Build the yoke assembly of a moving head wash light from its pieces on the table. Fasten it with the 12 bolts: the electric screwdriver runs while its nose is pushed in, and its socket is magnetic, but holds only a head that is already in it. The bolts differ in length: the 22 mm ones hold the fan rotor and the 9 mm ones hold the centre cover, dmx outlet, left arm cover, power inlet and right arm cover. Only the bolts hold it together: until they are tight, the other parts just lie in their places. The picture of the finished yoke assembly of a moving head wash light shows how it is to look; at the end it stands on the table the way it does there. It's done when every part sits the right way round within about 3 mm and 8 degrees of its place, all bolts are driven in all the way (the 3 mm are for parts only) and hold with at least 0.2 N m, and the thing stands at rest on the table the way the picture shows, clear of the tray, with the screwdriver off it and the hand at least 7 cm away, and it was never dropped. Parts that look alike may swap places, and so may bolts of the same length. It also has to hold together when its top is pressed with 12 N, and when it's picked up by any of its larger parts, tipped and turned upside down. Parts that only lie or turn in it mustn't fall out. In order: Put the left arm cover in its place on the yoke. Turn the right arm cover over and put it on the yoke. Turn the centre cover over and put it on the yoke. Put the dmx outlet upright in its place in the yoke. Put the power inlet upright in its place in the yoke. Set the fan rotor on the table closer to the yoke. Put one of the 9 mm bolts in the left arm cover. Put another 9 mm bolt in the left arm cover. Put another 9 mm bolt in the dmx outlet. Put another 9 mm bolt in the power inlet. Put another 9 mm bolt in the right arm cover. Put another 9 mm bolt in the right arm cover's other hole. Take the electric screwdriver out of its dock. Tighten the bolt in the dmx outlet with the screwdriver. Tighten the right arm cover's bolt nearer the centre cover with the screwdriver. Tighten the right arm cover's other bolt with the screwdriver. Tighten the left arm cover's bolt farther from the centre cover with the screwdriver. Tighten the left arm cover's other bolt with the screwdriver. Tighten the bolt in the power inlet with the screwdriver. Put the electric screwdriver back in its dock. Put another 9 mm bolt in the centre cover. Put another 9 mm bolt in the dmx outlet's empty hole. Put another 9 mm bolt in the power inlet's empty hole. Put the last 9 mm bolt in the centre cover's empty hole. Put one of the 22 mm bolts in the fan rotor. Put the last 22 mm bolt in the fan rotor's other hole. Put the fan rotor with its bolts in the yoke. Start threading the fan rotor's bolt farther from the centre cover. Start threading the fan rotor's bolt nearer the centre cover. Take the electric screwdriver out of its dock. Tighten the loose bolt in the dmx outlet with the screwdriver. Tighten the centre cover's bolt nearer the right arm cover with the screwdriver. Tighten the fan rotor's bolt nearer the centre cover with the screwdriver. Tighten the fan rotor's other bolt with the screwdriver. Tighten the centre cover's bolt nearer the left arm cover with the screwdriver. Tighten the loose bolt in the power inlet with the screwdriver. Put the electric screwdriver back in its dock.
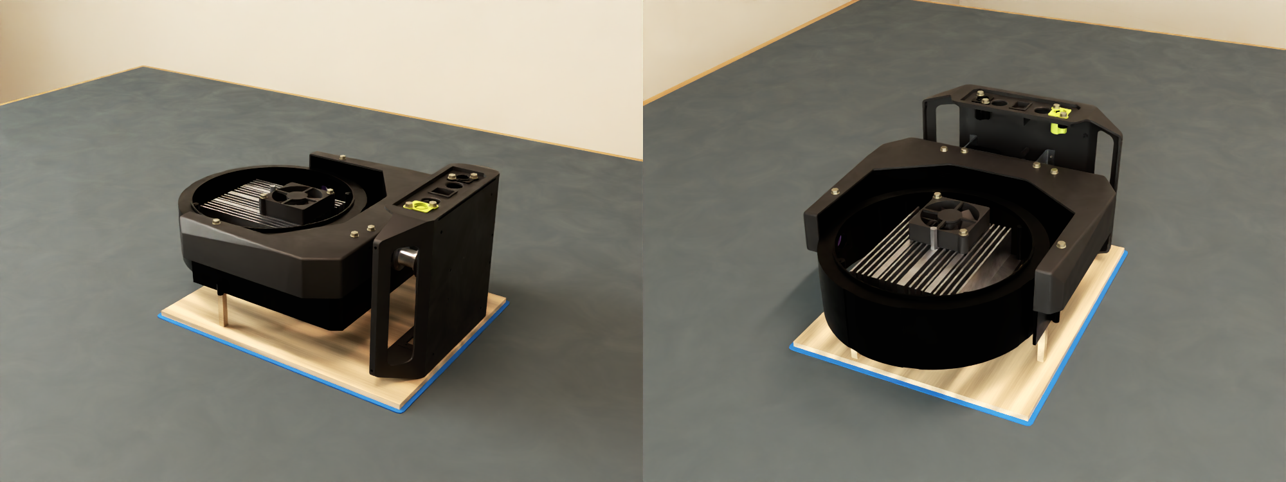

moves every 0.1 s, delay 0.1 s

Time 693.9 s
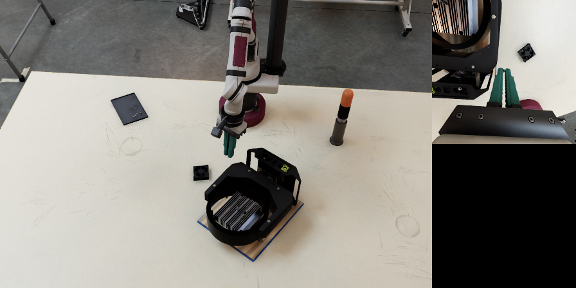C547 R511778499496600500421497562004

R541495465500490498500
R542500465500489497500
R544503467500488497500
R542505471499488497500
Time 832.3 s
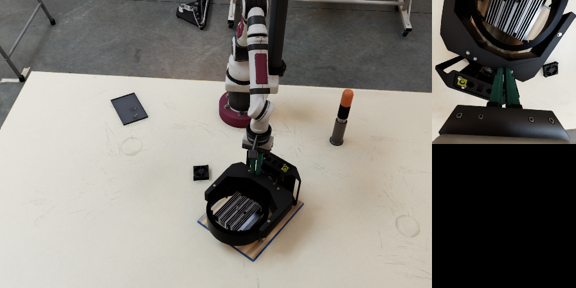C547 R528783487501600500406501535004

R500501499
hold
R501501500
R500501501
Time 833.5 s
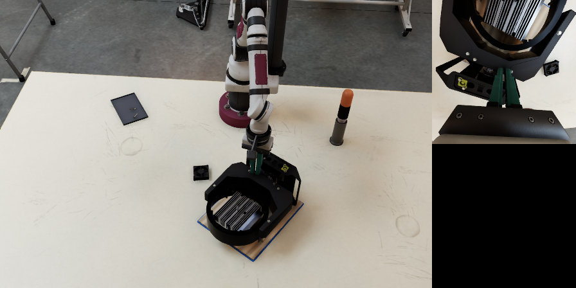C547 R528783487501600501408501539004

R500502500500548500500
R500502500500555500500
R500502500500556500500
R500502500500556500500
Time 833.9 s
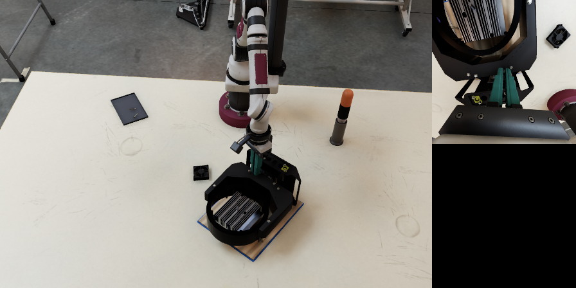C547 R529784488501600499453501588004

R500502500500555500500
R500502500501555499500
R500502500501555499500
R500502500500556500500
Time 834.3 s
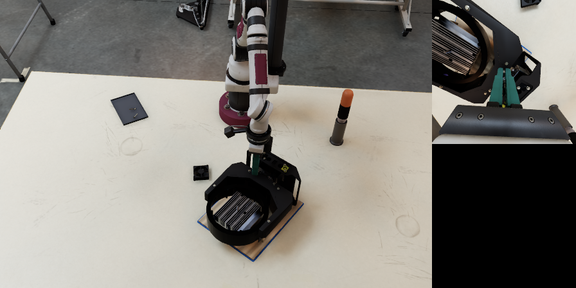C547 R530784488501600499531500595004

R500502500500556500500
R500502499500556500500
R500502499500555500500
R500502499500555499500
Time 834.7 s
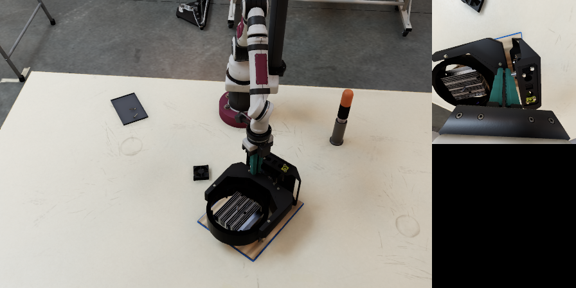C547 R531784488499600499590501543004

R500502499500556499500
R500502499500556500500
R500502499500556500500
R500502499499555500500
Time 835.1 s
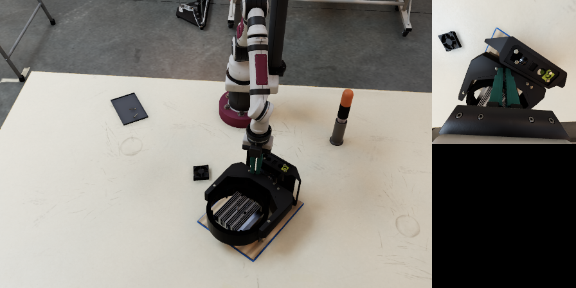C547 R531784487499600500593501464004

R500502499499556500500
R499502499500556500500
R499502499500556500500
R499502500499555500500
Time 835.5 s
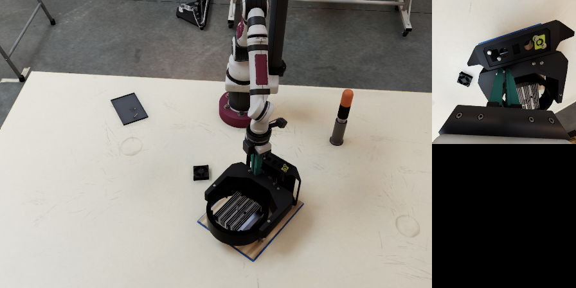C547 R530784486499600501538501407004

R499502500499555500500
R499502500500556500500
R499502500501556500500
R499502500500556500500
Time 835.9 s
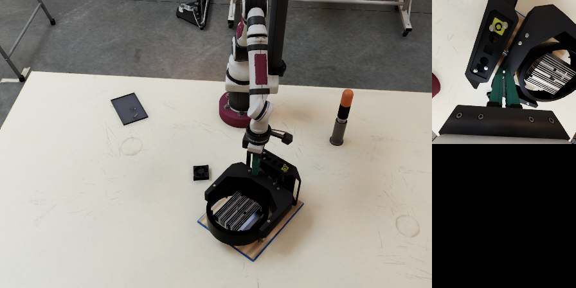C547 R529784486500600501459501409004

R499502500500547500500
R500502500500526501500
R500502500500509501500
hold
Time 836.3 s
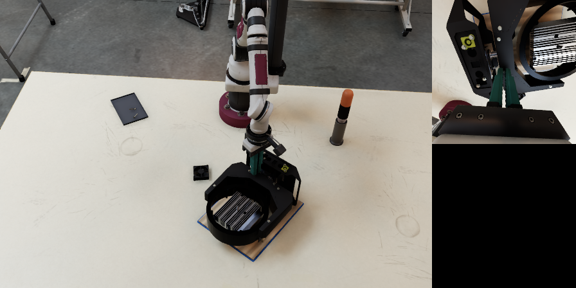C547 R528784486500600501419500442004

hold
hold
R500500500
R500499500
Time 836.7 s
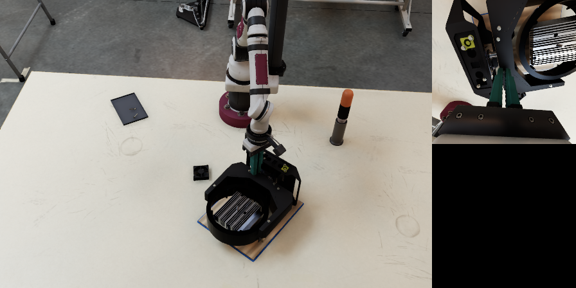C547 R528784486500600501418500443004

R500498500
R500498500500503500500
R500498500500520500500
R500498500500538500500
R500498500500544499500
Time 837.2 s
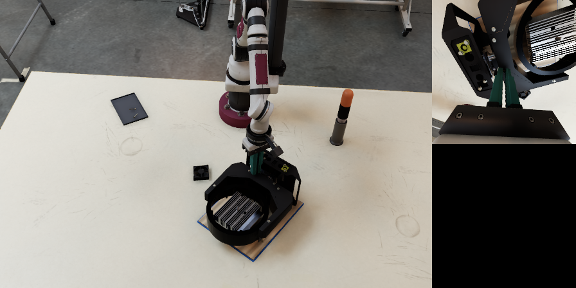C547 R528784486500600500408500460004

R500498500500540499500
R500498500500524500500
hold
R500498500500501500500
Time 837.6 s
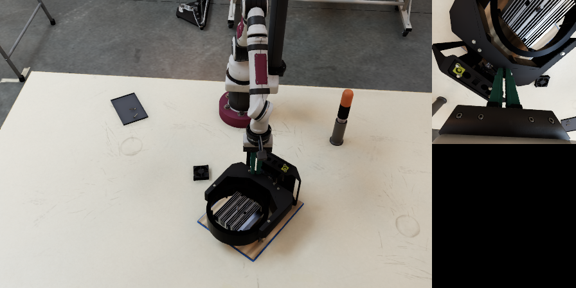C547 R528784487500600500400500505004

hold
hold
hold
hold
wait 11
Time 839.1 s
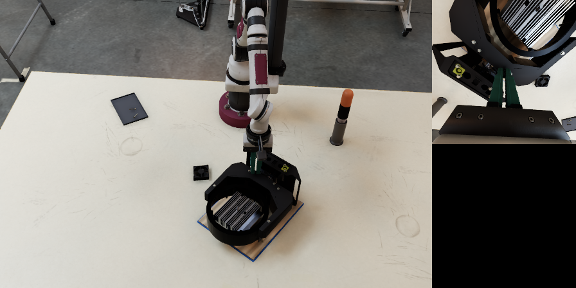C547 R528784487501600500400501505004

hold
hold
hold
hold
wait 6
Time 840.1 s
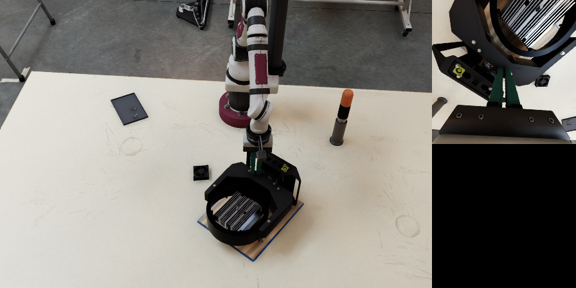C547 R528784487501600500400501505004

hold
hold
hold
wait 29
R500498500500500500514
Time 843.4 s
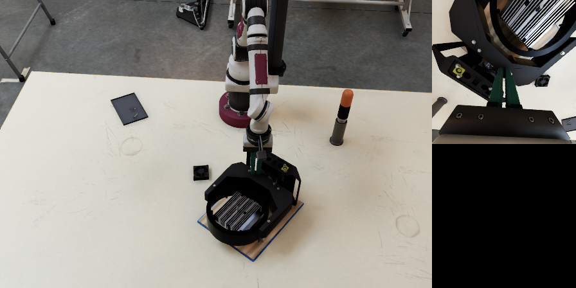C547 R528784487501600500400501505004

R500498500500500500505
hold
hold
hold
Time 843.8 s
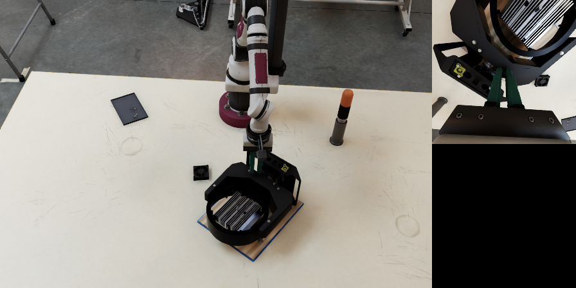C547 R528783487501600500400501505009

R500495500
R499489500
R493484504500498500500
R485482508500495500500
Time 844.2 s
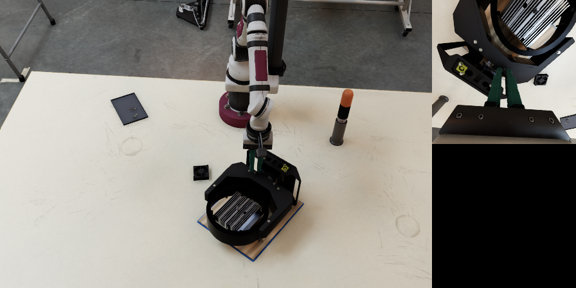C547 R528780487501600500400501505009

R472490514501490500500
R460501520502486501500
R455508525501485501500
R455511528501485500503
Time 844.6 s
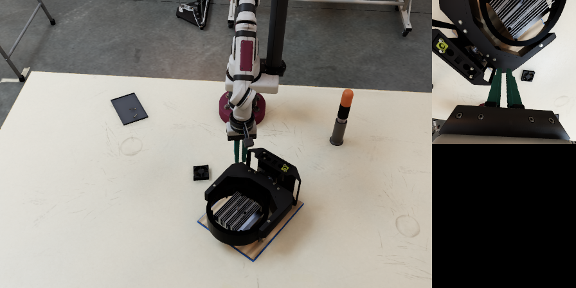C547 R514777493501600501401501489009

R456511529502485500500
R457512530502485501500
R458512533502485501500
R460512535502484500500
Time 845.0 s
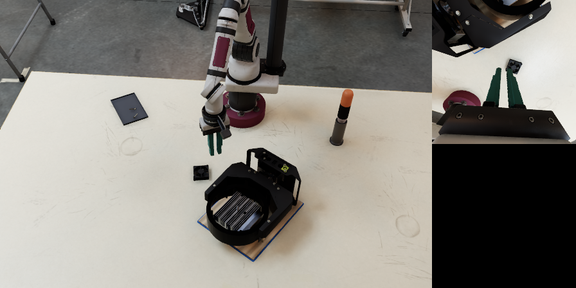C547 R496782505502600502405502467012

R461512536502484500500
R462512538501484500500
R463511538501484500500
R464511538501484500500
